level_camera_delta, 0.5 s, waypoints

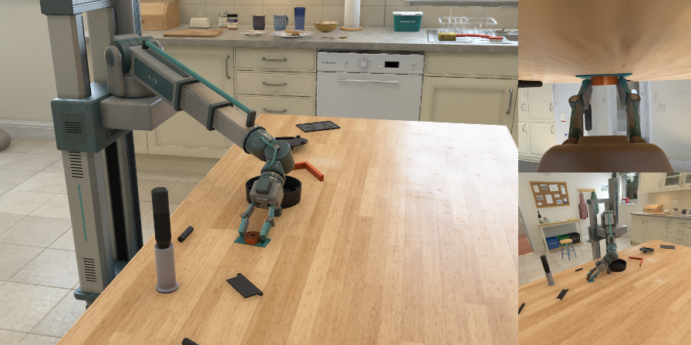R -23 652 1313, -31 55 -78, 93 0 -37, 43. Base. Camera 674, -1 36 93, 100 2 0

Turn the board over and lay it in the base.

R500488500499500501490
